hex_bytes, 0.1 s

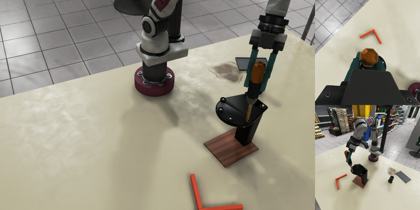R 267 522 627, -15 90 -42, -90 5 44, 30. Camera 871, 2 69 72, 100 -2 0

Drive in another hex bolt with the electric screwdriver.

8097FF7E8800800800FF8
